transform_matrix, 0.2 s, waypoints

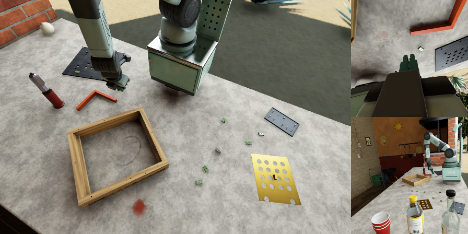R 236 -195 82, -29 -20 -94, 14 -98 17, 6. Camera 604 231 644, -51 -19 -84, -44 89 6
matrix: 0.947 0.141 -0.289 0.236 0.084 -0.976 -0.201 -0.195 -0.310 0.166 -0.936 0.082; gripper: 0.006

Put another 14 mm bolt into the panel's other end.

matrix: 0.937 0.188 -0.294 0.204 0.165 -0.981 -0.102 -0.289 -0.308 0.047 -0.950 0.062; gripper: 0.000
